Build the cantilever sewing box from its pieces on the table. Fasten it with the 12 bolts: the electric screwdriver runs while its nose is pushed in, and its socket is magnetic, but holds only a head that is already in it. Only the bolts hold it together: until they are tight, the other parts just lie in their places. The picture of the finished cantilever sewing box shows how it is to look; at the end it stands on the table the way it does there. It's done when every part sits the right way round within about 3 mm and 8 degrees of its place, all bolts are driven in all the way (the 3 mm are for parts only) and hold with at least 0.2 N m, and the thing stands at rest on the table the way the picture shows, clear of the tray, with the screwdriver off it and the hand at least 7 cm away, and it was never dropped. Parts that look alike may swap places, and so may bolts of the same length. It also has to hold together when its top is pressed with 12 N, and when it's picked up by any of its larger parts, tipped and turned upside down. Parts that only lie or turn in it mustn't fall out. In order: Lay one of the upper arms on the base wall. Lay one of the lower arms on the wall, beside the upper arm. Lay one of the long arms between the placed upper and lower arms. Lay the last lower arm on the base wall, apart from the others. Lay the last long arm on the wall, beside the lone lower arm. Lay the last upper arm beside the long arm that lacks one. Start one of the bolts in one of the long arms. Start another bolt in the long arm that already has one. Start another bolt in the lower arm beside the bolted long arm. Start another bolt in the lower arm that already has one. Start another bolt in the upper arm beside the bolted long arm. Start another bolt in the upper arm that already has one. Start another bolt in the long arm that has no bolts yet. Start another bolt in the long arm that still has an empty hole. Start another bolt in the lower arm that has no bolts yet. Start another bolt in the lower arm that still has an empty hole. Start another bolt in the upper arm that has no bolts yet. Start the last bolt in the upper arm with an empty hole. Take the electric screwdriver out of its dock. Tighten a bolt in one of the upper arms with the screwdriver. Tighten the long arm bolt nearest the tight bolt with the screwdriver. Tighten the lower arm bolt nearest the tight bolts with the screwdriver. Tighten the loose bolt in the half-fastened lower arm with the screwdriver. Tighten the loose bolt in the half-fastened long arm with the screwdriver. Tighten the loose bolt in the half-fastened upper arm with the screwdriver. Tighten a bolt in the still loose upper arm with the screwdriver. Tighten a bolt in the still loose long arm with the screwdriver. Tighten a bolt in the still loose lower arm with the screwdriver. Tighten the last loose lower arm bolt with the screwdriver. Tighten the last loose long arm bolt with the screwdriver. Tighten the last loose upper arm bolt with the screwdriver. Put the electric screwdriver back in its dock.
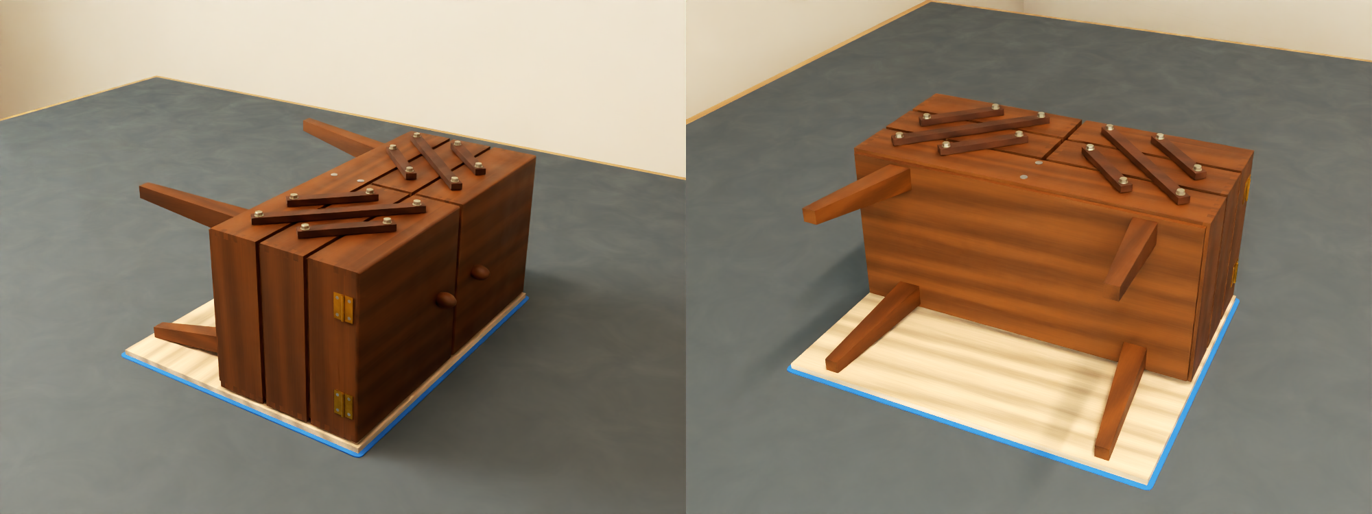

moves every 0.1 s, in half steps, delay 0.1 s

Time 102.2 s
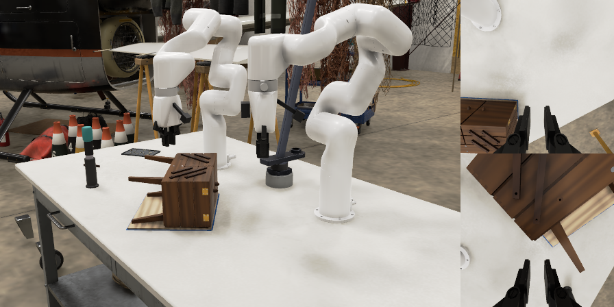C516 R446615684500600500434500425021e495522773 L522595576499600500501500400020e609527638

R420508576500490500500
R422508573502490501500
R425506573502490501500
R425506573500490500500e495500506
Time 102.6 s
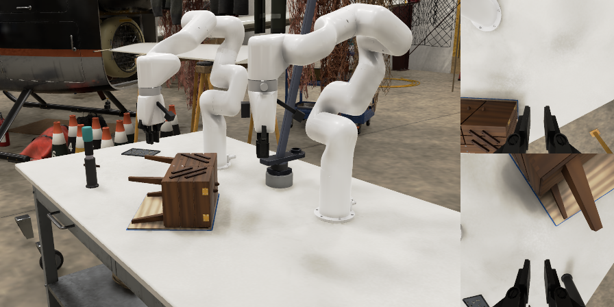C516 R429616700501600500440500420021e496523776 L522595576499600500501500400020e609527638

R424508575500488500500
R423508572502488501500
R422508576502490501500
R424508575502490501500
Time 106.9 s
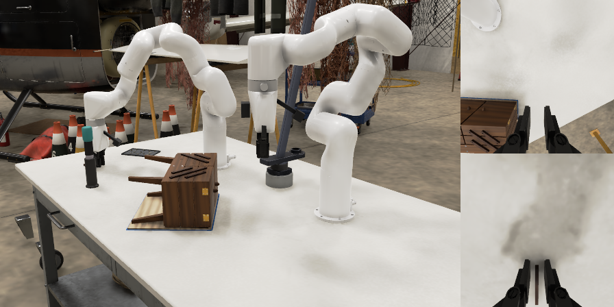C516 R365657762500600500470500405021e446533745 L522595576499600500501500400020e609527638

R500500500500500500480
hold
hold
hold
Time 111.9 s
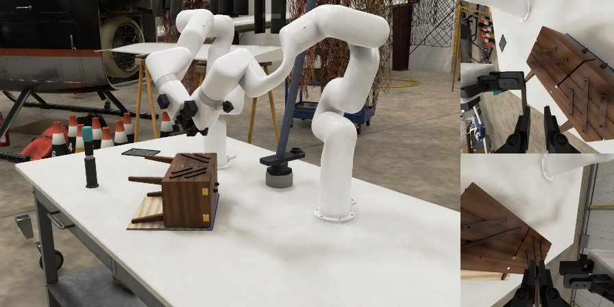C516 R469596650542571443542430442005e487522776 L471592631458571557541571442020e594521628

R514504480
R506504489
hold
hold
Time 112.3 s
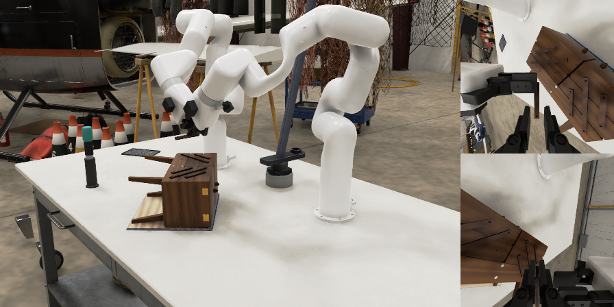C516 R473597645541571443541429443005e486521772 L471592631458571557541571442020e594521628

hold
hold
R500500500
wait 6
L499502502
L496508507
L491514514
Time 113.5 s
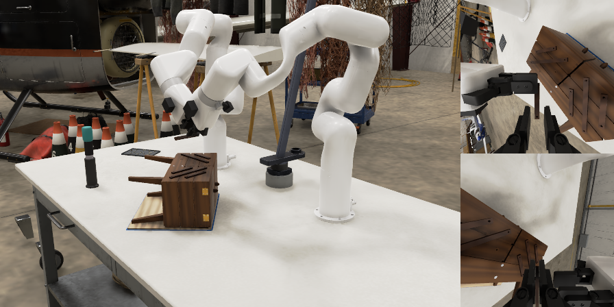C516 R473597645541571442541429443005e486521772 L470592632458571557541571442020e594521628

L489518517
L490516515
L493516512
L494514511
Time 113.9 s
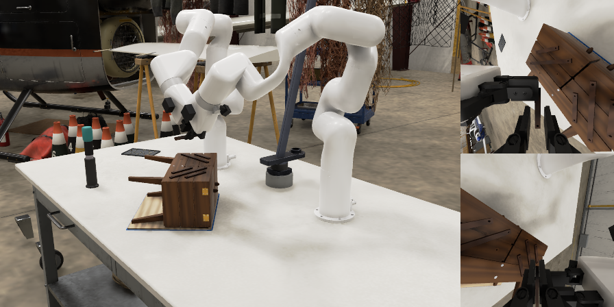C516 R473597645541571442541429443005e486521772 L469596635459571557541571442020e591521628

L495508506
L496504507
hold
hold
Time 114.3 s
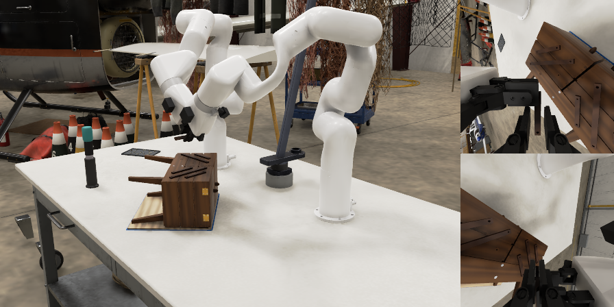C516 R473597645541571442541429443005e486521772 L468597636459571557541571442020e590521628

L500500497
L500500497500500500480
hold
L500500500
hold
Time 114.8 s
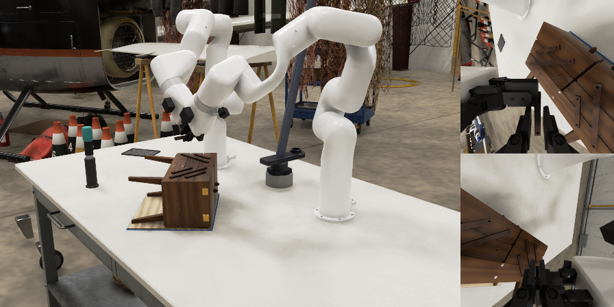C516 R473597645541571442541429443005e486521772 L467597636459571557541571442012e590521628

hold
hold
hold
hold
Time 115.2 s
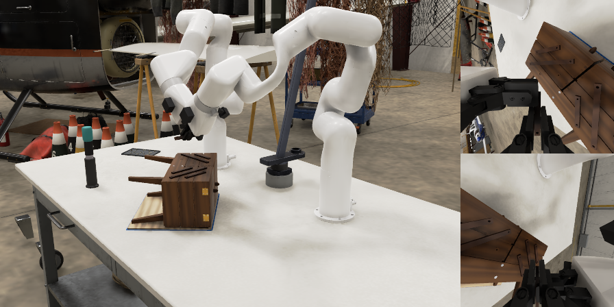C516 R473597645541571442541429443005e486521772 L467597636458571557541571442008e590521628

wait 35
R500500500500500500514
hold
hold
hold
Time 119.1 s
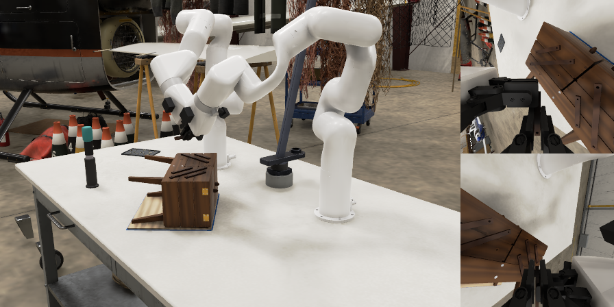C516 R473597645541571442541429443012e486521772 L468597636459571557541571442008e590521628

hold
hold
R497496503
R493486512
R481474526503502500489
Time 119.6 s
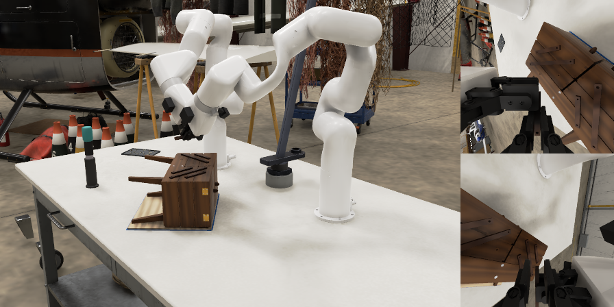C516 R473597645541571443541429443020e486521772 L467597636459571557541571442008e590521628

R469466547507506498500
R463476568515512491500 L499500502497502500500
R455498587524524486500 L499504504492506504500
R453522596532530482500 L500506510482514506500
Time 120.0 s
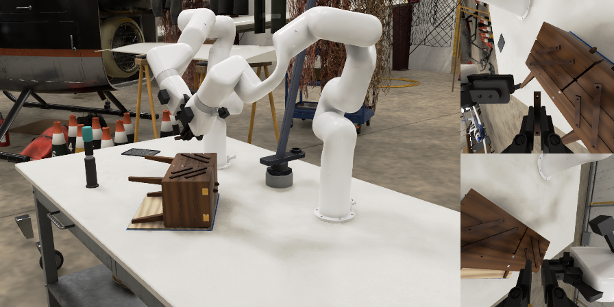C516 R467591654540572444537431438012e489523781 L467597636459571557541570442008e590521628

R450532599535534482500 L500510516474524507500
R449534598535534482500e532514524 L498510519465534508500
R449534598534536484500 L496514520460540508500
R448536599534538487500 L497512523457544509500
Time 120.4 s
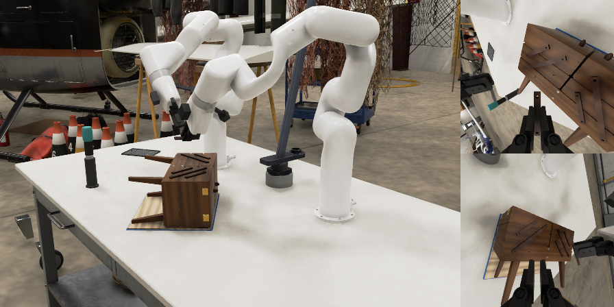C516 R457597674537579452511445418008e496527788 L467599639464579550526560425008e589521628

R452534597536538488500 L498514524459546506500
R450532599536540488500 L498514524461550504500
R454530597533540488500 L499514523460550501500
R457530597532540490500 L498512524464550499500
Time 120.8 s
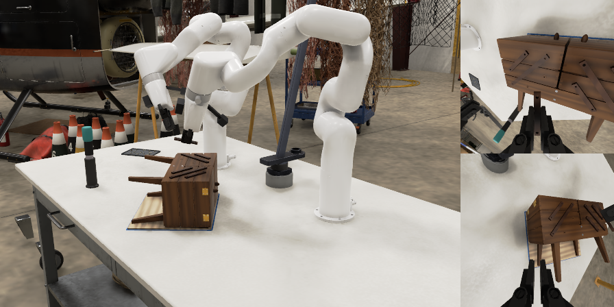C516 R447604695533586462481466408008e504529788 L467602644475590536494535407008e585520628

R454530597533540491500 L497514523466552498500
R450530599533542494500 L498516522467554493500
R450530596531542494500 L497514523468552492500
R450530599529544496500 L498518522472552490500
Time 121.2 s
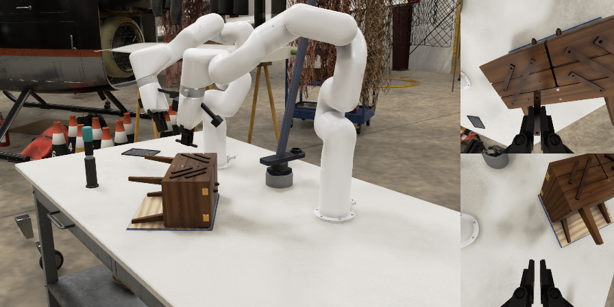C516 R437610715529591472453488413008e510529784 L466605649486597519459512410008e578520629

R452528597531542497500 L498518522475548490500
R453528599530544498500 L497520516481538492500
R452530600528544500500 L499524514488528493500
R452530600529544503500e479486472 L501526506492516494500
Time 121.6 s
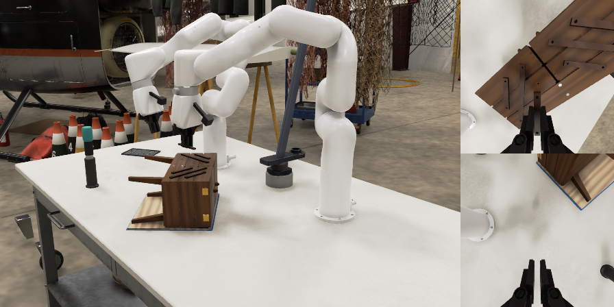C516 R427616736525595482427506431008e510527776 L466609654497600504431500428008e569521629

R449530598529544503500 L501518506
R446530601527546504500 L500510503
R450532596526546506500
R450532596525546507500
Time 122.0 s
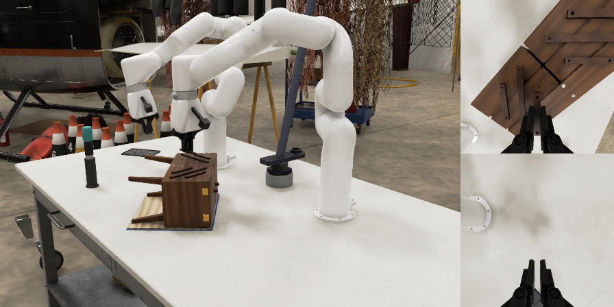C516 R417622757520598494410516460008e504523770 L466613655500600500426500433008e565522629

R452532597526546509500
R450528596525546510500 L500500500
R449530598524546512500
R451530595523544513500
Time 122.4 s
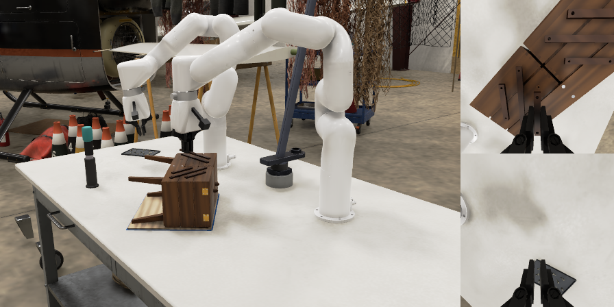C516 R407629777515599505401515495008e493521765 L466613654500600500426500433008e565522629

R454530591520540514500
R460526578516534513500
R469520563514528511500
R479512545511520509500
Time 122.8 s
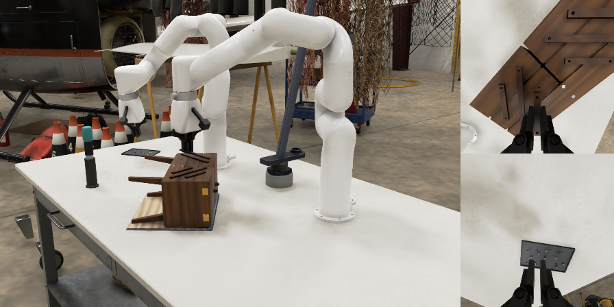C516 R398634795510598515403506525008e480520764 L466613654500600500426500433008e565522629

R487508525506512505500
R491504514503506503500
hold
R499500502502500501500
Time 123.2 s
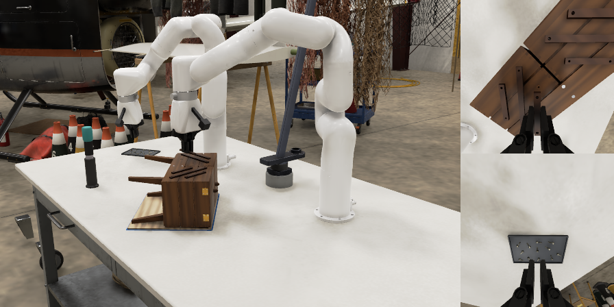C516 R395636802508598519407501536008e476521764 L466613654500600500426500433008e565522629

hold
hold
hold
hold
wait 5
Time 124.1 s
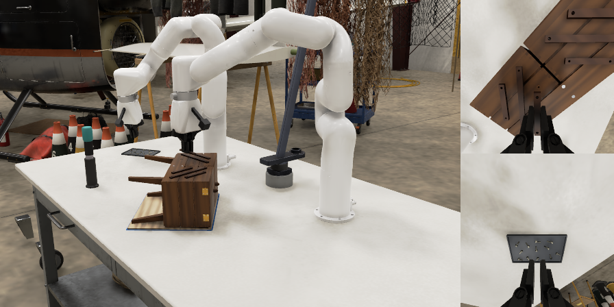C516 R395636802508598519407500536008e476521764 L466613654500600500426500433008e565522629

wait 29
L500506500
L498516499
L498522499
L498522499
L500518500
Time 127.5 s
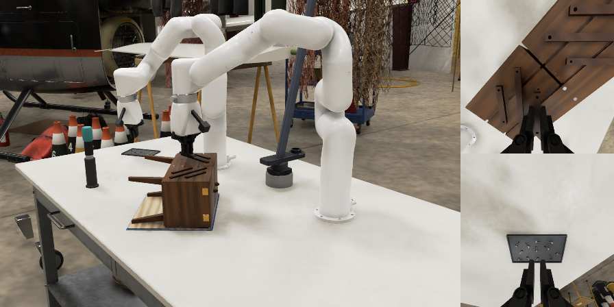C516 R395636802508598519407500536008e476521764 L466616654500600500426500433008e564522629

L501516498
L500510500
L500508500
L499506502
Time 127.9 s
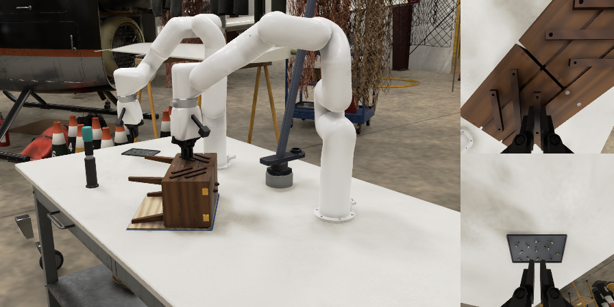C516 R395636802508598519407500536008e476521764 L466619654500600500426500433008e563522629

hold
L500502500500500500515
L500500500500500500512
hold
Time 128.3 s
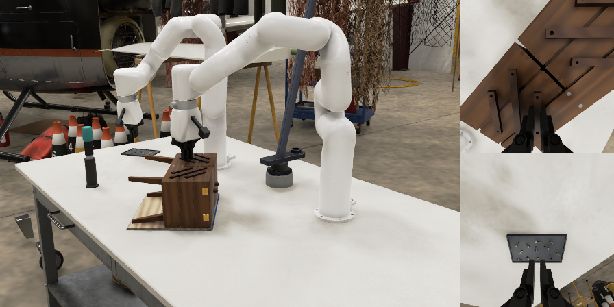C516 R395636802508598519407500536008e476521764 L465620654500600500426500433009e563522629

hold
hold
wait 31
R503502500500502500500 L500498500
R506508502501510496500 L498486499
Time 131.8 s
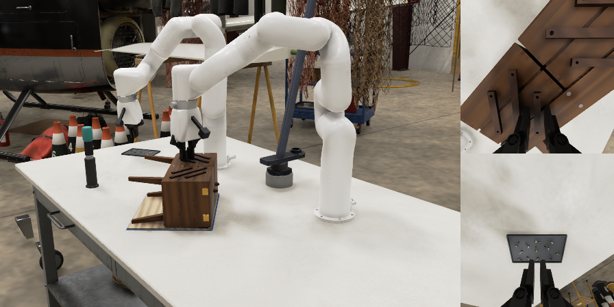C516 R395636802508598519407500536008e476521764 L466620654500600500426500433020e563522629

R511514506504520493500 L494470501500496500500
R518524510506532489500 L479452506500482503500
R528534513510544485500 L466442513500464500500
R533540514513548484500 L444436521500442500500
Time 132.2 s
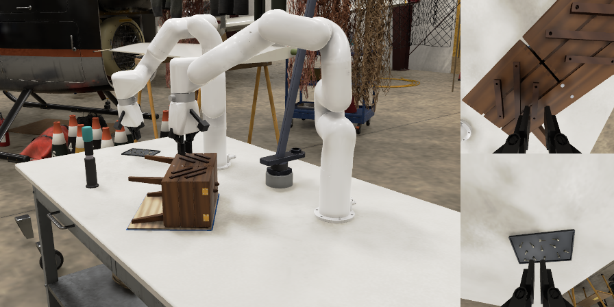C516 R398640804517596520415504552008e472521764 L463613655499600500432500426020e563522629

R530534514514546486500 L431438524501424498500
R527530511513540487500 L422436532500410500500
R518522507510528490500 L430440538498406499492
R511514506508518494500 L448452548498404499500
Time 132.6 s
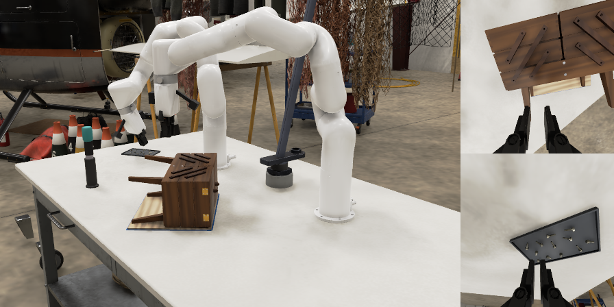C516 R404647806533592521436505576008e462524764 L448599661499600501483500401020e553526629

R506506505505510497500 L464460548500400500500
L480470553500398500500
R503502500 L492474558500398500500
L503482557500400500500
